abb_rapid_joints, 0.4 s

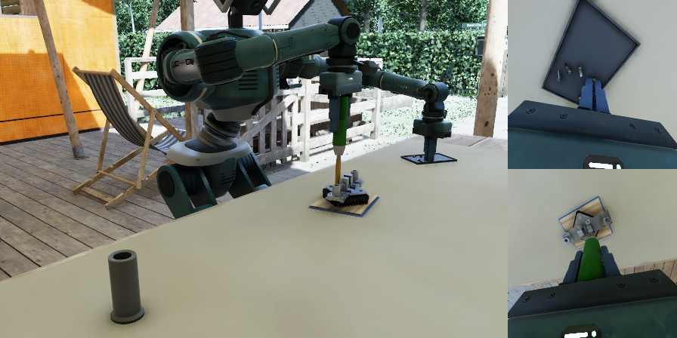R joints 95 28 -81 100 -84 101 73, 438 -84 193, 0 0 -100, 0 -100 0, 31. L joints 58 70 -66 88 -100 83 93, 447 453 15, 0 0 -100, 98 -22 0, 3. Torso joints 303. Base. Camera 1005 -1003 379, -65 71 -26, 74 67 -1
T_ROB_R: MoveAbsJ [94.5,28.4,-80.6,100.3,-84.3,100.5,72.6], vmax, fine, tool0;
T_ROB_R: g_MoveTo 31.5;
T_ROB_L: MoveAbsJ [57.8,70.5,-65.7,88.0,-100.1,83.1,93.0], vmax, fine, tool0;
T_ROB_L: g_MoveTo 2.7;
Set_torso [302.9];
Set_base [0.0,0.0,0.0];

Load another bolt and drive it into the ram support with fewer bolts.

T_ROB_R: MoveAbsJ [94.1,28.6,-80.9,100.6,-84.8,100.1,72.7], vmax, fine, tool0;
T_ROB_R: g_MoveTo 0.0;
T_ROB_L: MoveAbsJ [57.8,70.3,-65.7,87.9,-100.1,83.1,92.9], vmax, fine, tool0;
T_ROB_L: g_MoveTo 0.2;
